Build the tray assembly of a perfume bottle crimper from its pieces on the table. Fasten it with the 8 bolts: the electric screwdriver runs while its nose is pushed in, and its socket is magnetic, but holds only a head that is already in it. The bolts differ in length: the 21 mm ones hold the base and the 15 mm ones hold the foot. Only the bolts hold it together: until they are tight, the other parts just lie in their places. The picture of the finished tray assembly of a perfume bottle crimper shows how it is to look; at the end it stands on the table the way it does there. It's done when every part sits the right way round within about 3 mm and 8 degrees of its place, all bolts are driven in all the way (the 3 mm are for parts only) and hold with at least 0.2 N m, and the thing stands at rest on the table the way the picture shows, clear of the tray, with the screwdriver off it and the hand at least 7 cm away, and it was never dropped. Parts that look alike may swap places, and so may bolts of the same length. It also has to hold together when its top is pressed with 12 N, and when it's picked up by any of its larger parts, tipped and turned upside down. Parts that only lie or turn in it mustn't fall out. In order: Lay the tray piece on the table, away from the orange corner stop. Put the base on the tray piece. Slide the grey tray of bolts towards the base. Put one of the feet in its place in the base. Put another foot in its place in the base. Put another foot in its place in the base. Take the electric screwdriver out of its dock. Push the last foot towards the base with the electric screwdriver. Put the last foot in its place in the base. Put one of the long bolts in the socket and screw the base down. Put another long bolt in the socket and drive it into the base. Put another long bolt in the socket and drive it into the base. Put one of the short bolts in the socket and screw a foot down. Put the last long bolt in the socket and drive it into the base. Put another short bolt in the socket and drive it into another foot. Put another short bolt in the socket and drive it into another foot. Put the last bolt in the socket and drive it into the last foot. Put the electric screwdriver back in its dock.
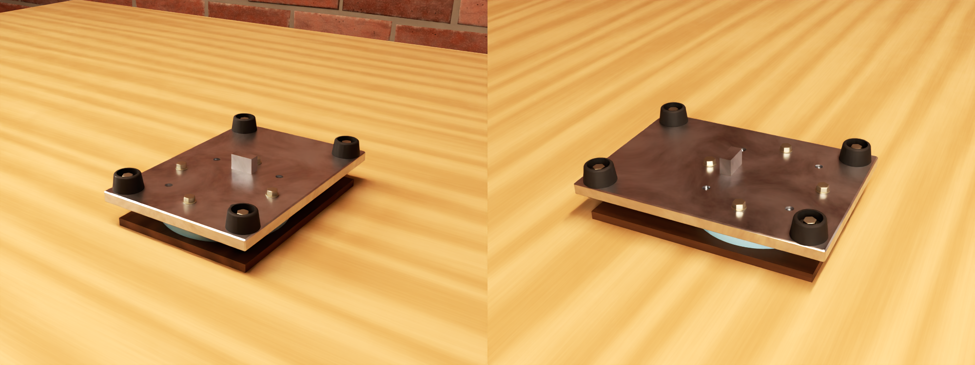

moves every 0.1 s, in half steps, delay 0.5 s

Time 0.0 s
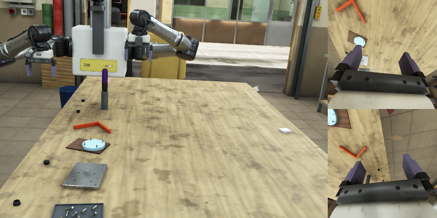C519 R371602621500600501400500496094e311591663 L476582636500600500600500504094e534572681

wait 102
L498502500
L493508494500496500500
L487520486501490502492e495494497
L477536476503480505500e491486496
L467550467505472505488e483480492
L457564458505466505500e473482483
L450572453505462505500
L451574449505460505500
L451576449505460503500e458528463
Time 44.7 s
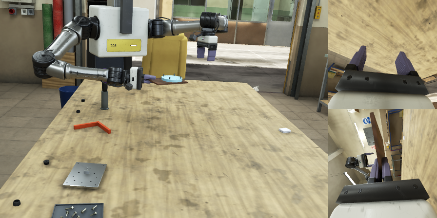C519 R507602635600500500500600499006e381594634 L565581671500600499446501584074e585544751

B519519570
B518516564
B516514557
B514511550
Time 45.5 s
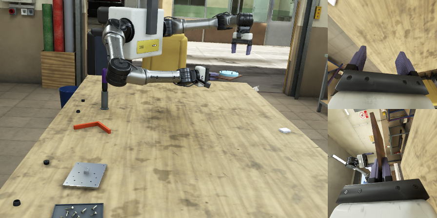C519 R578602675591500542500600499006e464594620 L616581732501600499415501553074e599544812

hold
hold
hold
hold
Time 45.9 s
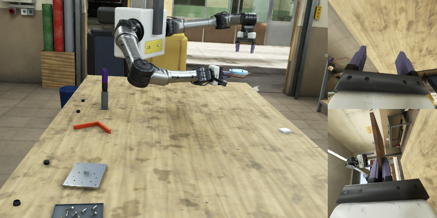C519 R592602687586500551501600499006e484594621 L623581748501600500410501544074e599544826

hold
hold
hold
hold
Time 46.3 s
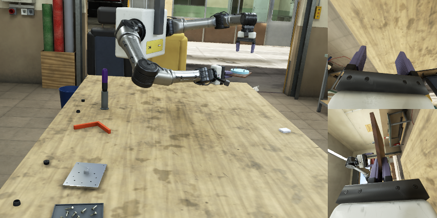C519 R592602688585500552500600499006e485594621 L623581749501600500410501543074e598544827

hold
hold
hold
R500500500
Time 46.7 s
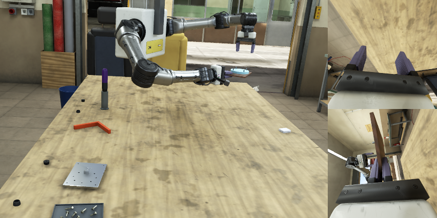C519 R592602688585500552500600499006e485594621 L623581749501600500410501543074e598544827

R500508500 L500508500
R500520500e500520500 L500522500e500522500
R500534500e502534499 L500536500e500538500
R500548500e500548498 L500548500e500550500
R500554500e500558500 L500554500e500556500
R500562500e500566500 L500562500e500564500
R500564500e500570498 L500566500e498566500
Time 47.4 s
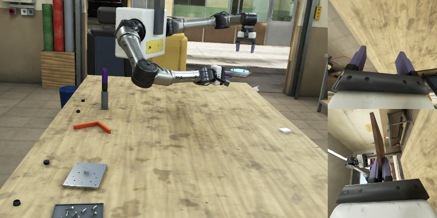C519 R593604688585500552500600499006e485596621 L623583749501600500410501543074e598545827

R500564500e503572497 L500566500e498566500
R500558500e504566493 L500558500e496560499
R500550500e505558489 L500550500e496552499
R500538500e505548489 L500538500e496540499
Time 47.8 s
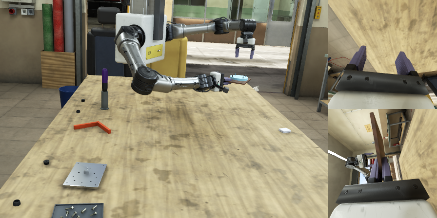C519 R593615688585500552500600499006e485607622 L623593749501600500410501543074e599557827

R500522500e505534489 L500524500
Re504518491
Le496498499
hold
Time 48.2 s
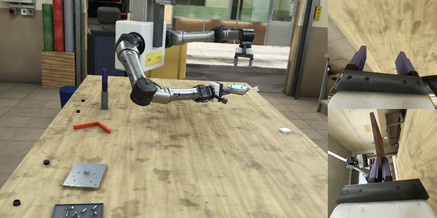C519 R593628688585500552500600499006e485619623 L623607749501600500410501543074e599570827

hold
hold
hold
hold
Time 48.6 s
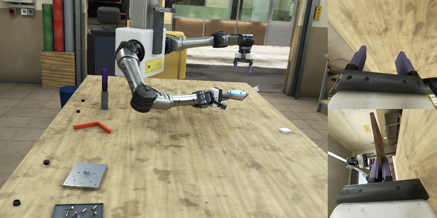C519 R592632688585500552500600499006e486622621 L623611749501600500410501543074e599574827

hold
hold
hold
hold
